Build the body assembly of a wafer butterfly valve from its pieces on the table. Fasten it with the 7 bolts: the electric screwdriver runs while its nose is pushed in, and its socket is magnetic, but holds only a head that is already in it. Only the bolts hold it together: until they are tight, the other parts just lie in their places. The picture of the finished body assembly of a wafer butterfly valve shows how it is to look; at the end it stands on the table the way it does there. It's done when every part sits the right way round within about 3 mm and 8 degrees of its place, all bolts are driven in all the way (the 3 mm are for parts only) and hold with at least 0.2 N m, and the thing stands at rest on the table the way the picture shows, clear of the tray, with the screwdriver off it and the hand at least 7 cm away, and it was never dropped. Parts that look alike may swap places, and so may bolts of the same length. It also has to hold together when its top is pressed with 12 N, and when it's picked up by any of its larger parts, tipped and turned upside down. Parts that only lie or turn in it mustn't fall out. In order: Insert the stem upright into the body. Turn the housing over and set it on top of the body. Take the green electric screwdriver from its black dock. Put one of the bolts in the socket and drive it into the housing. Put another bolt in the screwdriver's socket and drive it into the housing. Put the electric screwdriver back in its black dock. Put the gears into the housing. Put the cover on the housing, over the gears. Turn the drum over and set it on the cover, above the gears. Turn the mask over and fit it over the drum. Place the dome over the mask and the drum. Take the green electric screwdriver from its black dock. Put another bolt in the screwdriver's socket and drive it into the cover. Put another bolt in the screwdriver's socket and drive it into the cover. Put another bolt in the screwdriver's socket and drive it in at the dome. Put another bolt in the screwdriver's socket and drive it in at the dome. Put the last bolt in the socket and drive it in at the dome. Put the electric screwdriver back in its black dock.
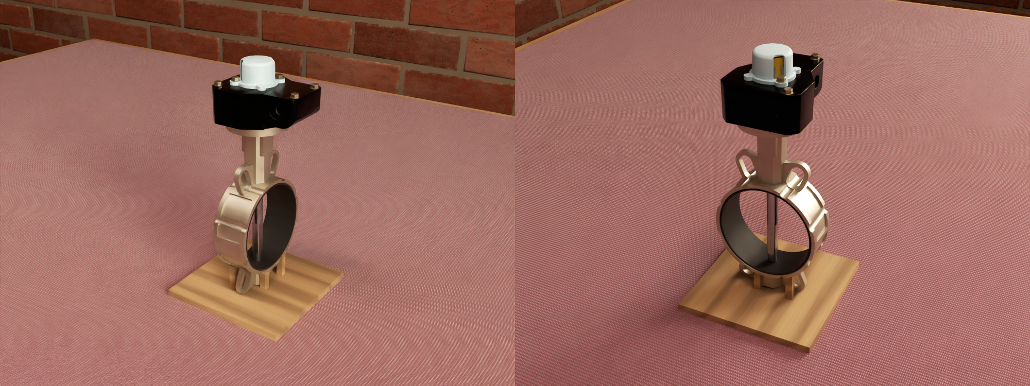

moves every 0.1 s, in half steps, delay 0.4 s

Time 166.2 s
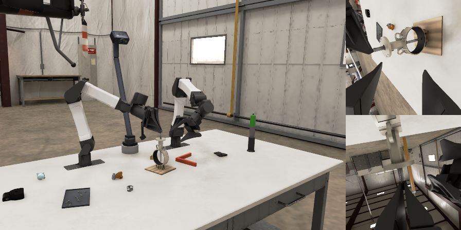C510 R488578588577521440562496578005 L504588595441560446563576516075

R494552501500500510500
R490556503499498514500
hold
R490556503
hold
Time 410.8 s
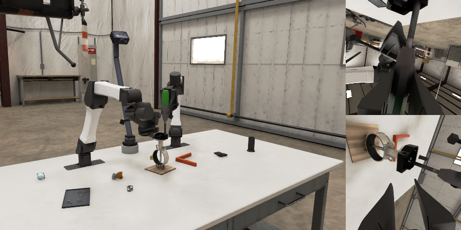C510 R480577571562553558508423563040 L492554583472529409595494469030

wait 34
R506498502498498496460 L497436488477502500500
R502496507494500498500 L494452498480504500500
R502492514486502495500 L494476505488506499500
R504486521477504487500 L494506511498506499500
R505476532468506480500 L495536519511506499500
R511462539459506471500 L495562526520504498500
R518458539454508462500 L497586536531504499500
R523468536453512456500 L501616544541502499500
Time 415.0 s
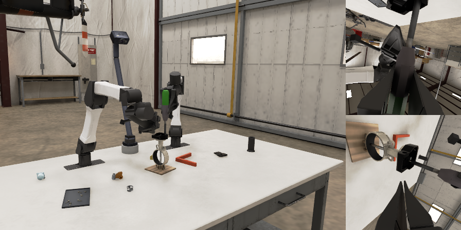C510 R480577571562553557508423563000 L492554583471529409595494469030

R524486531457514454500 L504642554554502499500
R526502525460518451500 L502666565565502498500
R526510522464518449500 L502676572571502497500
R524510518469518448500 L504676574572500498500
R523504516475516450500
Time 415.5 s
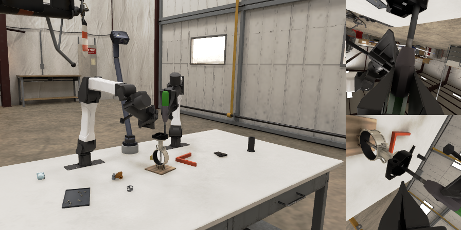C510 R480573580569554548499434576000 L492556584471530409594494468030

R527498508480514457500 L505672572
R530500501
R532508497492510478500
R529514495494508488500 L506670573
R524516496498506493500
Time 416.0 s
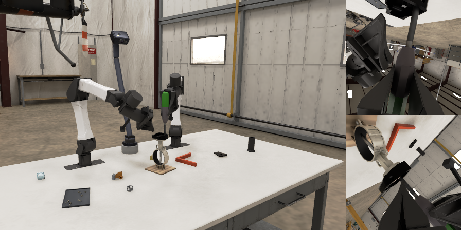C510 R479578588582545536490449586000 L491558584471531409594495468030

R519524495498506499500 L506672573
R511540493498506506500
R503558492499506514500
R495576494501508521500
R486592495502508530500 L506672571570500498500
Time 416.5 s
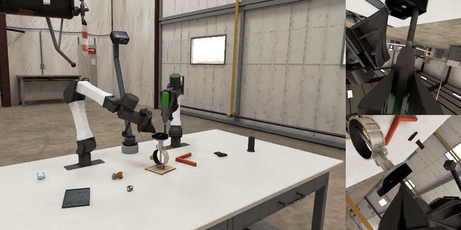C510 R481579589588537531488453588000 L492558584471531409594494468030

R478608498505510536500 L505672572
R476616499506510541500
R474616500 L505672572
hold
hold
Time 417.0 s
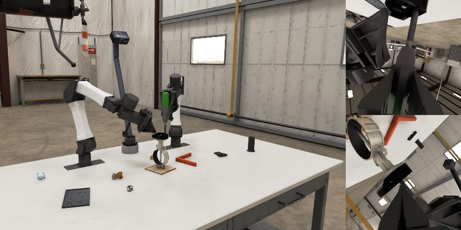C510 R481579589588536532488452587000 L492558584471531409594494467030

hold
L506670571
hold
L506672571
hold
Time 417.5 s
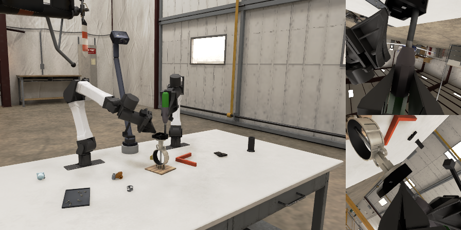C510 R481580589588536532489452587000 L492558584470530409594494467030

L506674571
hold
hold
hold
hold
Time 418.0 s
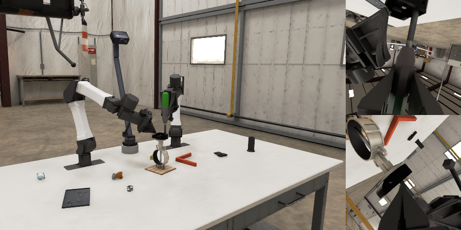C510 R481580589588536532489452587000 L491558584470530409594494467030

L508672572
hold
hold
L506672573
R474612498504510541500
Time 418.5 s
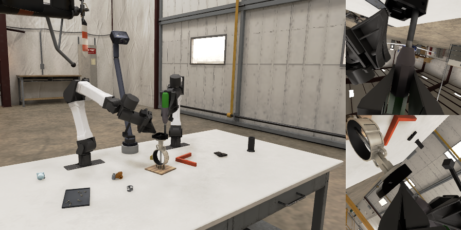C510 R481580589588536532488452587000 L491559584470530410594494467030

L506672573
hold
hold
hold
hold
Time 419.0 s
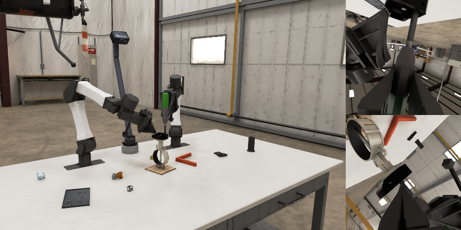C510 R481580589588536532488452587000 L491559584470530410594494467030

hold
hold
hold
hold
hold
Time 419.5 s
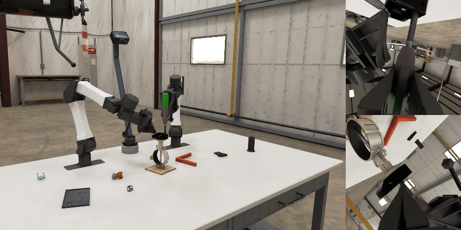C510 R481580589588536532488452587000 L492559584470530409594494467030

hold
hold
hold
hold
hold
hold
hold
hold
hold
hold
hold
hold
hold
hold
hold
hold
R474610498
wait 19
L505656565567498499500
L506616541554496499500
L506580522541496499500
L506552512530496501500
L505530504520496500500
L501506498509496502500
L499482492499496502500
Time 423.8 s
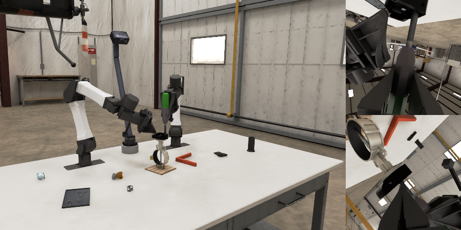C510 R481580589588536532488452587000 L492559584470530409594494467030

L500462487489498501500
L501440483480498502500
L502418478472498504500
L498392480462500503500
L496364492455500503500
L493340499448502502500
L493326502443502501500
L493314502439502501500
L492304504435502502500
L494294505432502503500
L494284508428504502500
L495290506
L494320508439504501500
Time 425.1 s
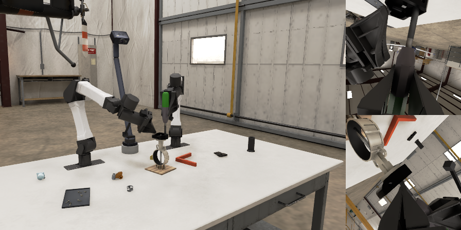C510 R481580589588536532488452587000 L492556583471529409594494468030

hold
hold
hold
hold
hold
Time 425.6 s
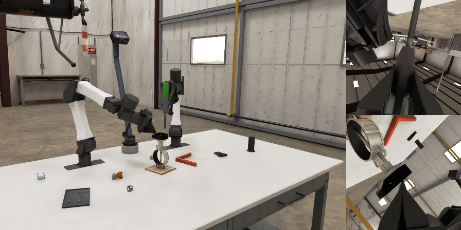C510 R481580589588536532488452587000 L492543584471516406594490469030

hold
hold
hold
hold
hold
hold
hold
hold
hold
hold
hold
L494390508462502501500
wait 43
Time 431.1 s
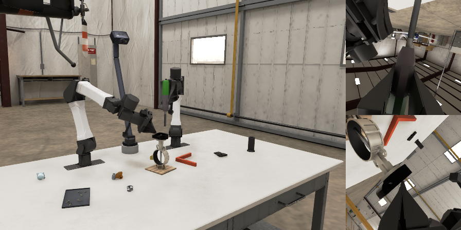C510 R482580589588536532488452587000 L492542584471514405594489469030

hold
hold
hold
hold
hold
hold
hold
hold
hold
hold
hold
hold
hold
hold
hold
hold
L495392506
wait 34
R475600496503510538500
R484560495502506524500
R491516495500502510500
R489486494499500502500
R486462492498498499500
R483448479496500499500
R482438461492504501500
R487436429484512508500
R489446403478518516514 L494396505464504500500
R489466380472522526500 L488406499472504504500
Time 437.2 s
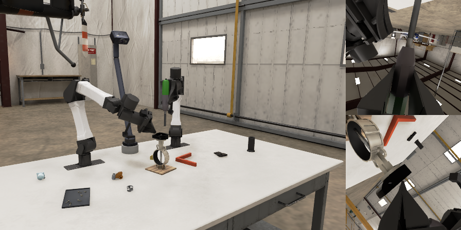C510 R481579589588536532488452587000 L492541584471514405594489469030

R487494361469526537500 L479416488478506506500
R474528351469526547500 L464414472483510512500
R459550347468524551500 L444416451486512517500
R445568349468522554500 L420428427495516526500
R433580352468518554500 L398444413500518533500
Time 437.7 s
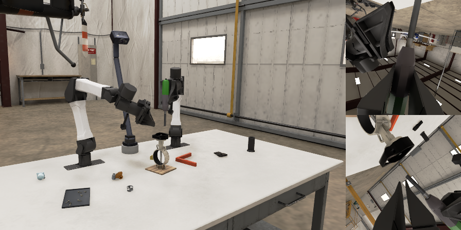C510 R481567577589538523494459591014 L492541584470514405594489469030

R422586353470514555500 L382462404506520538500
R412586356471512556500 L373476399508520542500
R404582360473508558500 L369484398505518542500
R397578369475504559500 L369492401502518542500
R388574377477500558500 L369504408501516541500
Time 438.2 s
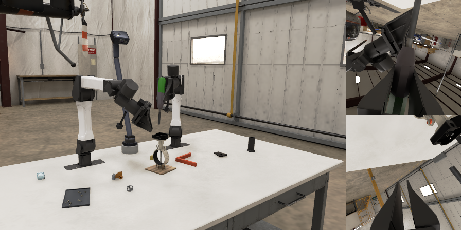C510 R478571551581559501516476596014 L484538575465515407593497464030

R382572385482496559500 L370512417501516541500
R374570392486494560500 L372516423499514540500
R369570398489492563500 L376516431496514540500
R366574406495488562500 L381506441493512538500
R365580416499486560500 L393492452489512534500
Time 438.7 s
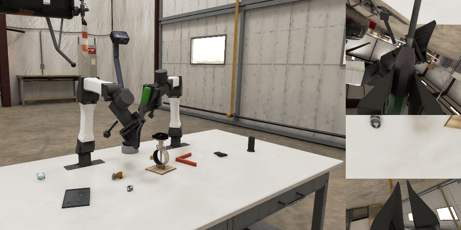C510 R464584528561578487527495596014 L464550558455523414589519458030

R365594426503484558500 L414466461484510531500
R368606435507482553500 L433438468
R369614447509482550500
R375614456512480547500 L468396475468504521500
R387608466512482543500
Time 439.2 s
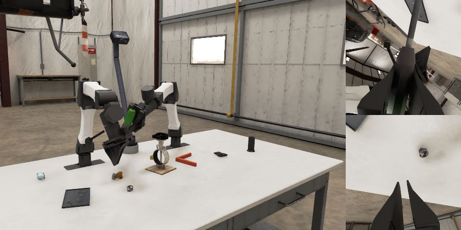C510 R445596510535592482526508596014 L446571548447531421583538459030

R402598472512482537500
R427576476509484527500
R449554481505486519500
R467536487
hold
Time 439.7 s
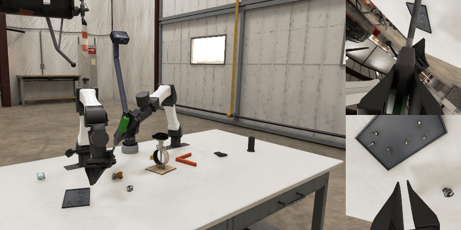C510 R424613500511599489517509598014 L440575547445531423581543460030

hold
hold
hold
hold
hold
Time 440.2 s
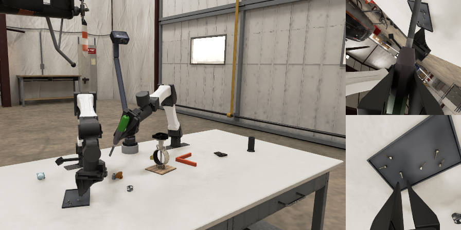C510 R416620497502600492511508599014 L440575547445530422581543460030

hold
hold
hold
hold
hold
hold
hold
hold
hold
hold
hold
hold
hold
hold
hold
hold
R489520501
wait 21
R494518498502500504500
R498514493502502501500
R498520493504502501500
R498530493506502502500
R496538492508502503500
R496540492508502503500
R496536492
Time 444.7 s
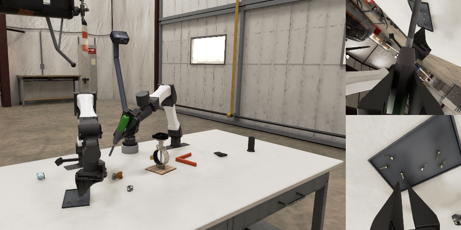C510 R416621497502600492510508599014 L440574547445530422581543459030

R498528493506502502500
R499520492
R499516492
hold
hold
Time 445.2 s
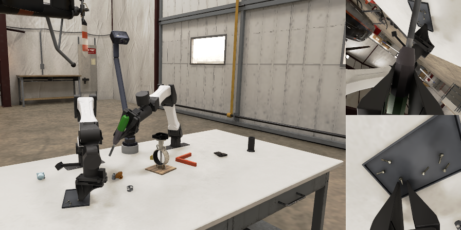C510 R415626497500600496510504599014 L440574547445530422581543459030

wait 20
R498514493503502500486
hold
R498514496503502500500
R498514496
hold
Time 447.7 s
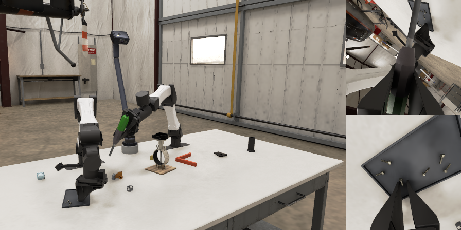C510 R415626497500600497510503599010 L440574547445530422581543459030

hold
hold
hold
hold
hold
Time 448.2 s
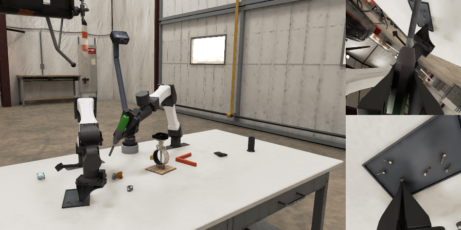C510 R416626497500600497510503599000 L440574547445530422581543459030

hold
hold
hold
hold
hold
R498514496503502500514
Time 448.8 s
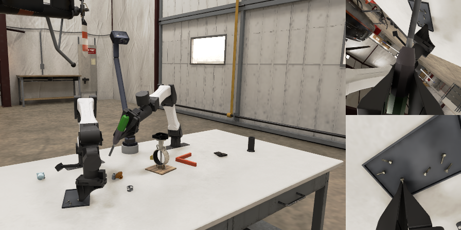C510 R416626497500600496510503599001 L440574547445530422581543459030

R498514496503502500513
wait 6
R497514498
R496498499500502500500
R494480501496502499500
R494466501492502497500
R493454502490502497500
R495448504488502496500
R494448501
R496456499
hold
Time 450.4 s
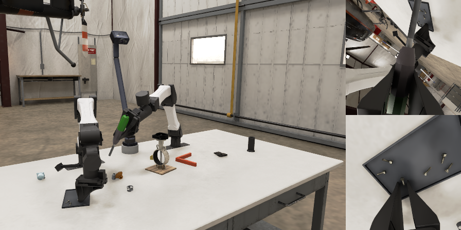C510 R416626497500600496510504599014 L440574547445530422581543459030

hold
hold
hold
hold
hold
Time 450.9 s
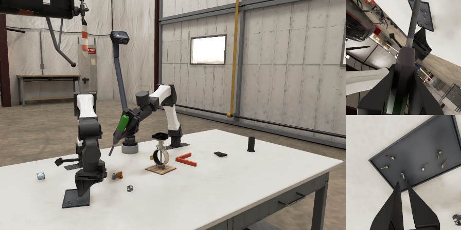C510 R415620497502600492510508599014 L440574547445530422581543459030

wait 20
R495492504
R496504499500502500500
R495518496504502501500
R495528496506502502500
R495536496508502503500
R495542496
R496540495508502503500
R498530493506502502500
R497522490504502501500
R499518489
hold
hold
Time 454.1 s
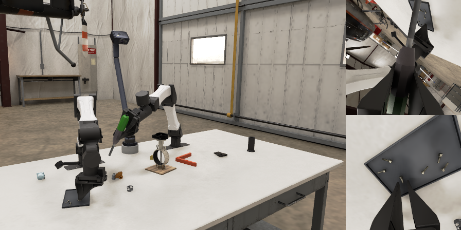C510 R415624498500600495510504599014 L440574547445530422581543459030

R498512493
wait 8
R498512493503502500500
hold
hold
hold
hold
hold
hold
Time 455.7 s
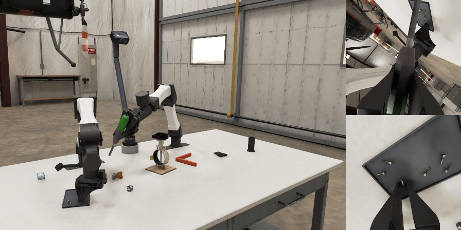C510 R415626497500600497510503599014 L440574547445530422581543459030

hold
hold
hold
hold
R496512495503502500486
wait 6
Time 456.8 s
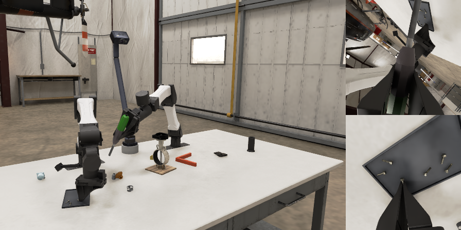C510 R415626497500600497510503599001 L440574547445530422581543459030

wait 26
R498512496
R499496492498502499500
R499472489495502496500
R500452490494504495500
R502436494495506494500
R499424504498512493500
R496420518502520491500
R489432537507530491500
R480450558516540489500
R476468570520548488500
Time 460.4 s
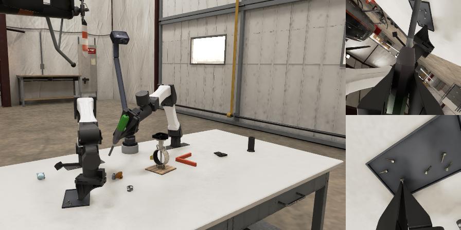C510 R415624496500600496511504599001 L440574546445530422580543459030

R478482577523554487500
R481494584525558487500
R488496584527560488500
R496494580524560488500
R500490578524560488500
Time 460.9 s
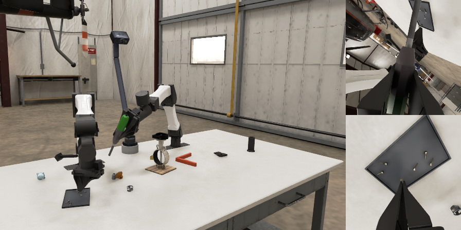C510 R413617501504600501525498597001 L440574546445530422580543459030

R501484577521562489500
R502482575523562490500
R505480572523562490500
R508480572525562491500
R512480570526562492500
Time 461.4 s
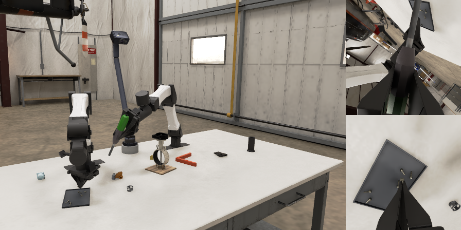C510 R410619514510599514552483584001 L440574546445530422580543459030

R513480571526562492500
R513478568528560494500
R514476567528560494500
R515474562528560494500
R517474559529560495500
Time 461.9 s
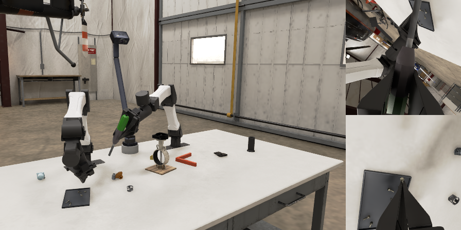C510 R409619524519596522574471561001 L440574546445530422580543459030

R519474558529560495500
R521472554532560495500
R524472551532560495500
R523470548534560496500
R525474542531558496500
